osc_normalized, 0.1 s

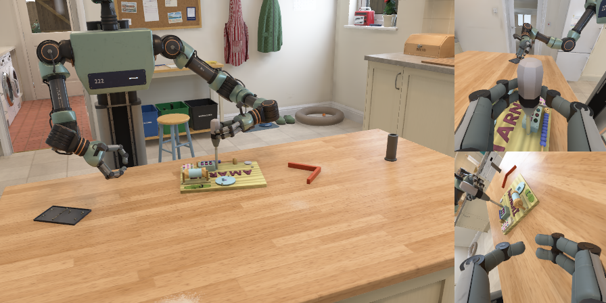R 501 -29 107, -1 82 -57, 65 -42 -63, 14, tips 0 -16 130, 12 15 131, -12 15 130. L 433 323 166, 6 -97 -22, -100 -6 0, 27, tips 0 22 144, 12 -23 147, -12 -22 146. Base. Camera 1845 -94 617, -89 29 -34, 32 95 -4

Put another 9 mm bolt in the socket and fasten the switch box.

[0.000, 0.000, 0.000, 0.000, 0.000, 0.000, 0.78, 0.000, 0.000, 0.000, 0.000, 0.000, 0.000, 0.000, 0.000, 0.000, -0.002, 0.001, 0.004, -0.001, 0.001, 0.020, 0.80, 0.000, 0.000, 0.000, 0.000, 0.000, 0.000, 0.000, 0.000, 0.000, 0.000, 0.000, 0.000]
